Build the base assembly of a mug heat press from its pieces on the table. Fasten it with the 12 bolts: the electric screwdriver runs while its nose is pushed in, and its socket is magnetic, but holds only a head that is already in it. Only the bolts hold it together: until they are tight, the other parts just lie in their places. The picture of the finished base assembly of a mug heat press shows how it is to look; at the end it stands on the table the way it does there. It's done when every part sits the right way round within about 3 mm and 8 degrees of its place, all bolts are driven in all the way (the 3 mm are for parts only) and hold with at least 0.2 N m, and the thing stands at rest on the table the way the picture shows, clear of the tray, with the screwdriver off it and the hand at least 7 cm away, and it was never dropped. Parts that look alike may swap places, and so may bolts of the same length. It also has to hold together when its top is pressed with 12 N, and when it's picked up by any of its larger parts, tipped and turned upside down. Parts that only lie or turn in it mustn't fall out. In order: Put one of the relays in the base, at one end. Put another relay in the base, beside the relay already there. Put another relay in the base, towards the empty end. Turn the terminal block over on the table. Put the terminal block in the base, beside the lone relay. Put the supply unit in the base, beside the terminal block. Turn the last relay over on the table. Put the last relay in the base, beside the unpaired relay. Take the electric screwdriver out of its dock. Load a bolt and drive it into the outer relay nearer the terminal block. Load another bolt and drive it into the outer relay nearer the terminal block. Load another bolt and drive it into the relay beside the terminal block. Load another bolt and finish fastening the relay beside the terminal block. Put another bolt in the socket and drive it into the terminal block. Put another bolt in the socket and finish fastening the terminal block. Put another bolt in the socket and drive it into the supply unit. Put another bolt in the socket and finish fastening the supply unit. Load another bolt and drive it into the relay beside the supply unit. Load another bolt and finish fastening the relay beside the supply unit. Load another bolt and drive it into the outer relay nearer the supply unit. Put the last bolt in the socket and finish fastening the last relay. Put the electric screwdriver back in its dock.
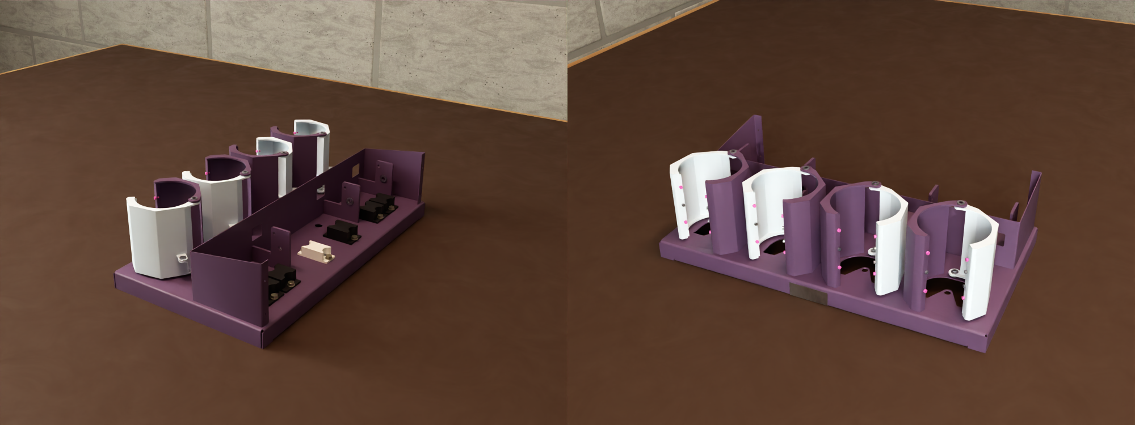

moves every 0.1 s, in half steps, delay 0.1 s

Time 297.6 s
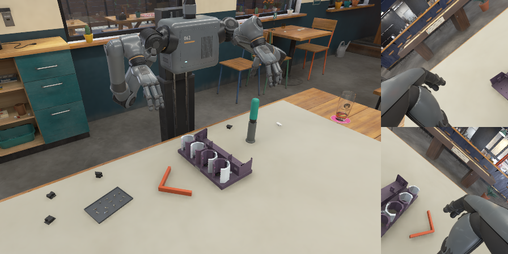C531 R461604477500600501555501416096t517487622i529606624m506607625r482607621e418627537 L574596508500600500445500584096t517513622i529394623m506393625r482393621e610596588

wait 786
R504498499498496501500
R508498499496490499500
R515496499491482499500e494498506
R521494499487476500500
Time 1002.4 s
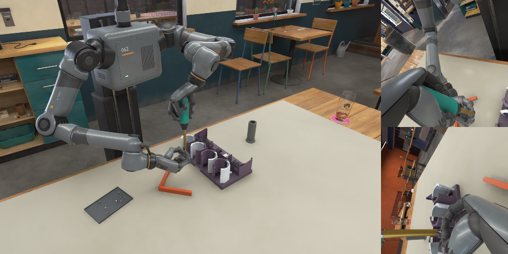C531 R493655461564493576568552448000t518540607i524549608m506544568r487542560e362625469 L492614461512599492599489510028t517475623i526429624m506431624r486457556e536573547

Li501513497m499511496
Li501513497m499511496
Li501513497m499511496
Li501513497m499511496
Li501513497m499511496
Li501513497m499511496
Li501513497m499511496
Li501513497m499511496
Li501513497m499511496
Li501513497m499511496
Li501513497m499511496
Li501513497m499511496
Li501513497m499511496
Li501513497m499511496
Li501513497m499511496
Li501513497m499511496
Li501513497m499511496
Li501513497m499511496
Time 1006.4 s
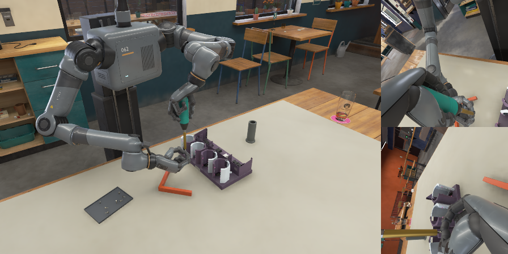C531 R493655461564493576568552448000t518540607i524549608m506544568r487542560e362625469 L492614461512599492599489510028t517475623i526429624m506431624r486457556e536573547

Li501513497m499511496
Li501513497m499511496
Li501513497m499511496
Li501513497m499511496
Li501513497m499511496
Li501513497m499511496
Li501513497m499511496
Li501513497m499511496
Li501513497m499511496
Li501513497m499511496
Li501513497m499511496
Li501513497m499511496
Li501513497m499511496
Li501513497m499511496
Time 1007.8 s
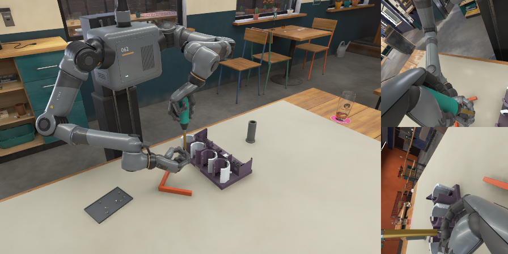C531 R493655461564493576568552448000t518540607i524549608m506544568r487542560e362625469 L492614461512599492599489510028t517475623i526429624m506431624r486457556e536573547

Li501513497m499511496
Li501513497m499511496
Li501513497m499511496
Li501513497m499511496
Li501513497m499511496
Li501513497m499511496
Li501513497m499511496
Li501513497m499511496
Li501513497m499511496
Li501513497m499511496
Li501513497m499511496
Li501513497m499511496
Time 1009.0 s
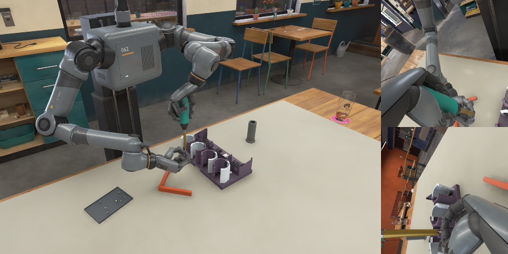C531 R493655461564493576568552448000t518540607i524549608m506544568r487542560e362625469 L492614461512599492599489510028t517475623i526429624m506431624r486457556e536573547

Li501513497m499512496
Li501513497m499512496
Li501513497m499511496
Li501513497m499511496
Li501513497m499512496
Li501513497m499512496
Li501513497m499512496
Li501513497m499511496
Li501513497m499512496
Li501513497m499512496
Li501513497m499512496
Li501513497m499512496
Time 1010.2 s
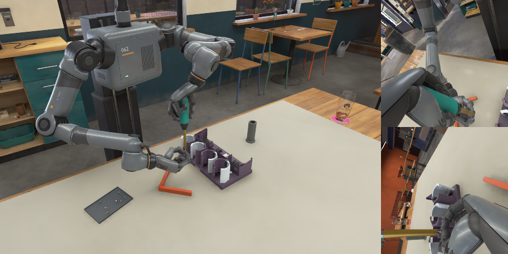C531 R493655461564493576568552448000t518540607i524549608m506544568r487542560e362625469 L492614461512599492599489510028t517475623i526429624m506431624r486457556e536573547

Li501513497m499512496
Li501513497m499512496
Li501513497m499512496
Li501513497m499512496
Li501513497m499512496
Li501513497m499512496
Li501513497m499512496
Li501513497m499512496
Rt500499500i500501500m500500502r500500501 L501494502i501513497m499512496
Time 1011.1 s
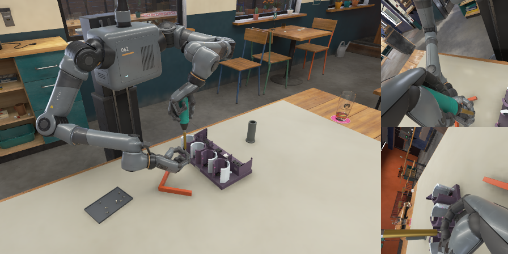C531 R493655461564493576568552448000t518540607i524549608m506544568r487542560e362625469 L492614461512599492599489510028t517475623i526429624m506431624r486457556e536573547

Rt500496501i501507501m500500505r500499504 L501490502i501513497m499512496
R497500499t500493501i501510501m500500506r500499505 L498486501i501513497m499512496e500488500
R494500496m500500505r500499505 L498486501i501513497m499512496
R487500486 L499484503i501513497m499512496
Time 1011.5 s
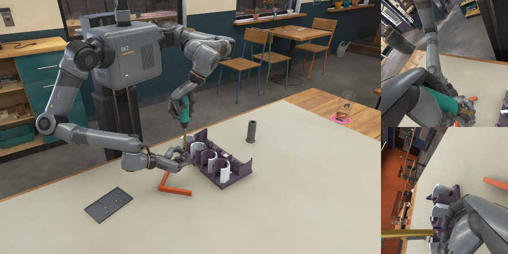C531 R492655461564493576568552448000t518535608i525557609m506543573r487541564e362625469 L492612461512599492599489510028t517475623i526429624m506431624r486457556e536572547

R476500474 L503480503500502500500i501513497m499512496
R468496462496494501500t500499500i500501500 L515472505500504500500i501513497m499512496
R460494457493488505500i500501500 L528470514500506500500i501513497m499512496
R456492454490478508500 L548470521500508500500i501513497m499512496
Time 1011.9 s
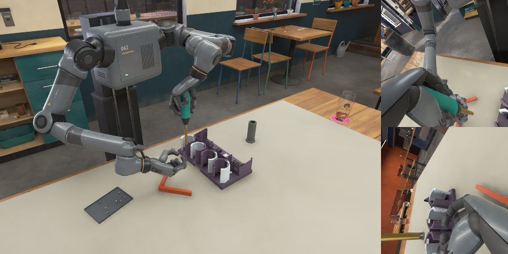C531 R487655455562495578568552449002t517533608i525559609m506543574r487540566e360623468 L494608462512599492599489508028t517475623i526429624m506431624r486457556e537570548

R454492454484468510500 L565476528500510500500i501513497m499512496
R458492458476458510500 L581492533500512500500i501513497m499512496
R460494463472450512500 L589512537500514500500i501513497m499512496e513500538
R458498466472446510500 L590530539502514499500i501513497m499512496
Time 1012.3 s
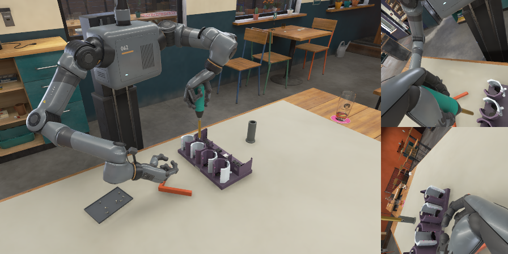C531 R476654446541511591576551460003t517533608i525560609m506543574r487540566e361617459 L509605468511599490599489500028t517475623i526429624m506431624r486457556e539569554

R457502466470446506500 L583542537502514499500i501513497m499512496
R457504466469446502500 L573558532500514500500i501513497m499512496
R457506468468446500500 L562570527500514500500i501513497m499512496
R457508468467448497500 L548574521502512499500i501513497m499512496e499522509
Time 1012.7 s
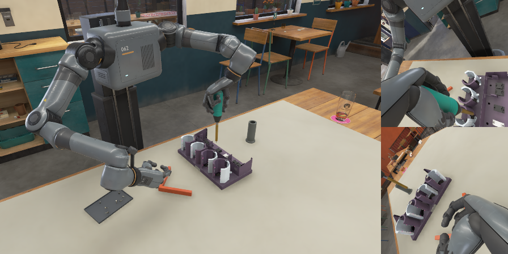C531 R464656438498535594587547484003t517533608i525560609m506543575r487540566e370610445 L528618476510599489599489488028t517475623i526429624m506431624r486457556e541574562

R458508470468448494500 L533572516502512499500i501513497m499512496
R456510471470446492500 L518560511501510497500i501513497m499512496
R455510473470446487500 L508544506499506498500i501513497m499512496
R455510475473448484500 L503522503i501513497m499512496
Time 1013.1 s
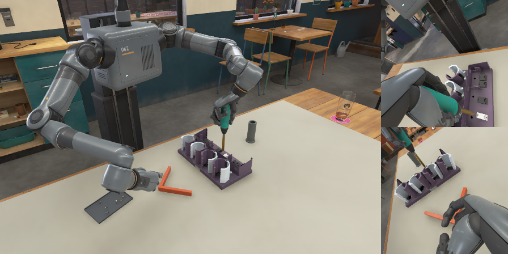C531 R455659432470554579591541506003t517533608i525560609m506543575r487540566e374607441 L533631478509599489598489481028t517475623i526429624m506431624r486457556e540578562

R453510476475448483500 L501508502500502500500i501513497m499512496
R453512474476448481500 L498500501i501513497m499512496
R455514473478448478500 Li501513497m499512496
R453516474481448475500e486482496 Li501513497m499512496
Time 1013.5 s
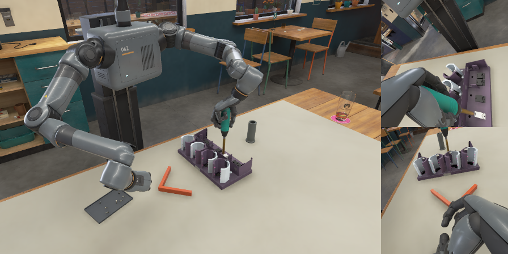C531 R444662425454572551588532535003t517533608i525560609m506543574r487540566e374605439 L533634478509599489597489480028t517475623i526429624m506431624r486457556e540580562

R452516477484448474500 Li501513497m499512496
R452518477486448473500 Li501513497m499512496
R453522476488448472500 Li501513497m499512496
R455526475492448471500 Li501513497m499512496
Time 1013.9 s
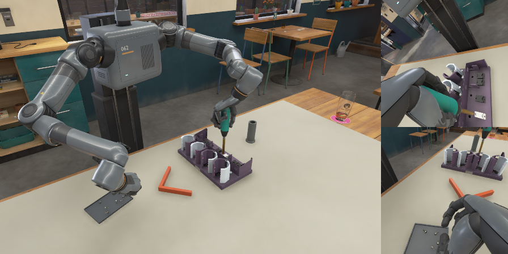C531 R434666418455586523574521564003t517533608i525560609m506543574r487540566e370601439 L533634479509599489597489480028t517475623i526429624m506431624r486457556e540579562

R458528477496450470500 Li501513497m499512496
R462528482499454473500 Li501513497m499512496
R470526487501462478500 Li501513497m499512496
R480522492501472485500 Li501513497m499512496
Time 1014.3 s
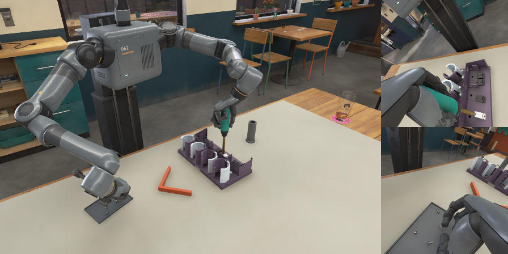C531 R426673413469595507550510586003t517533608i525560609m506543574r487540566e367601440 L533633478509599489597489480028t517475623i526429624m506431624r486457556e540579562

R490516495500482489500 Li501513497m499512496
R495508498 Li501513497m499512496
R498502501 Li501513497m499512496
Li501513497m499512496
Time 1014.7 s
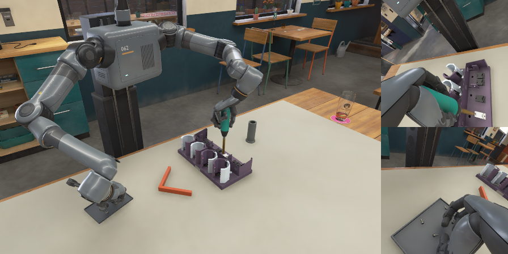C531 R424676412474597505541506591003t517533608i525560609m506543575r487540566e367602441 L533633478509599489597489480028t517475623i526429624m506431624r486457556e540579562

Li501513497m499512496
Li501513497m499512496
Li501513497m499512496
Li501513498m499512496
Li501513498m499512496
Li501513497m499512496
Li501513497m499512496
Li501513497m499512496
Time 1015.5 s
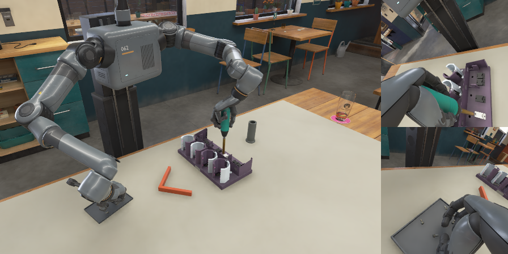C531 R424676412474597505541507591003t517533608i525560609m506543574r487540566e367602441 L533633478509599489597489480028t517475623i526430625m506431624r486457556e540579562

Li501512497m499512496
Li501512497m499512496
Li501513497m499512496
Li501513497m499512496
Li501513497m499512496
Li501513497m499512496
Li501513497m499512496
Li501513497m499512496
Li501513497m499512496
Li501513497m499512496
Li501513497m499512496
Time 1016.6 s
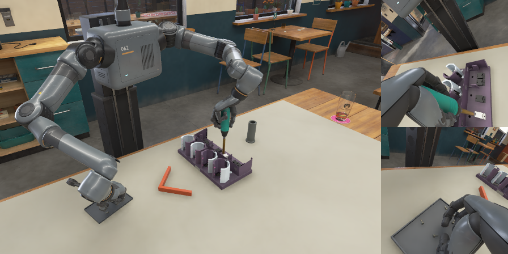C531 R424676412474597505541507591003t517533608i525560609m506543575r487540566e367602441 L533633478509599489597489480028t517475623i526430625m506431624r486457556e540579562

Li501513497m499512496
Li501513497m499512496
Li501513497m499512496
Li501513497m499512496
Li501513497m499512496
Li501513497m499512496
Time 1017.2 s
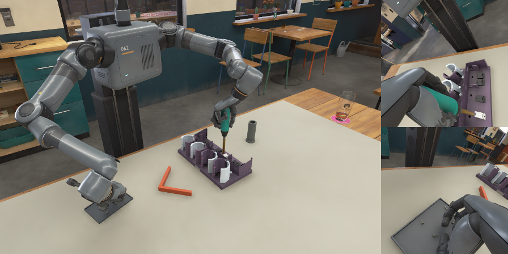C531 R424676412474597505541507591003t517533608i525560609m506543575r487540566e367602441 L533633478509599489597489480028t517475623i526430625m506431624r486457556e540579562

Li501513497m499512496
Li501513497m499512496
Li501513497m499512496
Li501513497m499512496
Li501513497m499512496
Li501513497m499512496
Li501513497m499512496
Li501513497m499512496
Li501513497m499512496
Li501513497m499512496
Li501513497m499512496
Li501513497m499512496
Li501513497m499512496
Li501513497m499512496
Li501513497m499512496
Li501513497m499512496
Li501513497m499512496
Li501513497m499512496
Li501513497m499512496
Li501513497m499512496
Li501513497m499512496
Li501513497m499512495
Li501513497m499512495
Li501513497m499512496
Li501513497m499512496
Li501513497m499512496
Li501513497m499512496
Li501513497m499512496
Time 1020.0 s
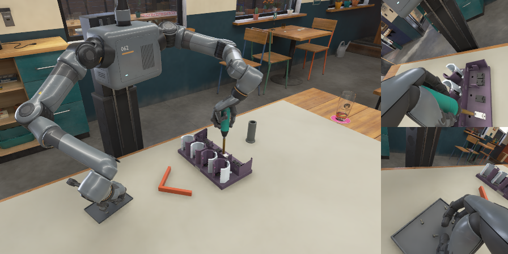C531 R424676412474597505541507591003t517533608i525560609m506543574r487540566e367602441 L533633478509599489597489480028t517475623i526430625m506431624r486457556e540579562

Li501513497m499512496
Li501513497m499512496
Li501513497m499512496
Li501513497m499512495
Li501513497m499512495
Li501513497m499512496
Li501513497m499512496
Li501513497m499512496
Li501513497m499512496
Li501513497m499512496
Li501513496m499512495
Li501513496m499512495
Li501513497m499512496
Li501513497m499512496
Li501513497m499512496
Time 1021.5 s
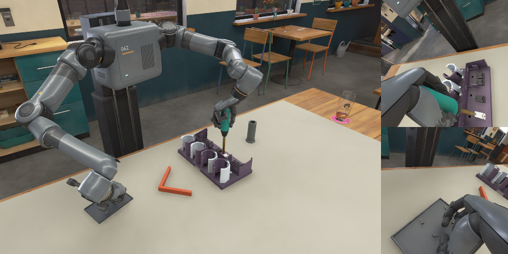C531 R424676412474597505541507591003t517533608i525560609m506543575r487540566e367602441 L533633478509599489597489480028t517475623i526430624m506431624r486457556e540579562

Li501513497m499512495
Li501513497m499512495
Li501513497m499512495
Li501513497m499512496
Li501513497m499512496
Li501513497m499512496
Li501513497m499512496
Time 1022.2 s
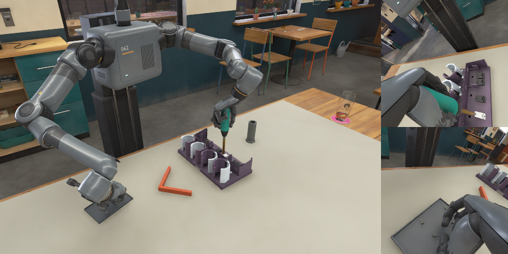C531 R424676412474597505541507591003t517533608i525560609m506543575r487540566e367602441 L533633478509599489597489480028t517475623i526430625m506431624r486457556e540579562

Li501513497m499512496
Li501513497m499512495
Li501513497m499512495
Li501513497m499512495
Li501513497m499512496
Li501513497m499512496
Li501513497m499512496
Li501513497m499512496
Li501513497m499512496
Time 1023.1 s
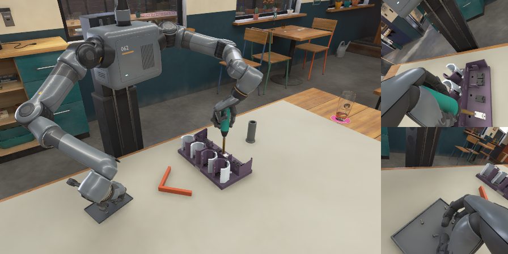C531 R424676412474597505541507591003t517533608i525560609m506543575r487540566e367602441 L533633478509599489597489480028t517475623i526430625m506431624r486457556e540579562

Li501513497m499512496
Li501513497m499512495
Li501513497m499512495
Li501513497m499512495
Li501513497m499512496
Li501513497m499512496
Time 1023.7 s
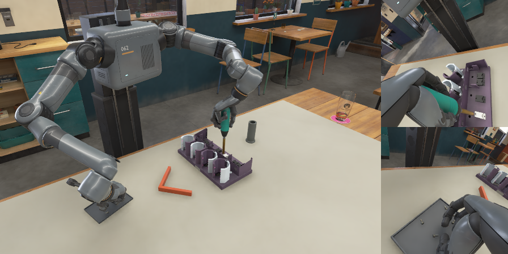C531 R424676412474597505541507591003t517533608i525560609m506543575r487540566e367602441 L533633478509599489597489480028t517475623i526430625m506431624r486457556e540579562

Li501513497m499512496
Li501513497m499512496
Li501513497m499512496
Li501513497m499512496
Li501513497m499512495
Li501513497m499512495
Li501513497m499512496
Li501513497m499512496
Li501513497m499512496
Li501513497m499512496
Li501513497m499512496
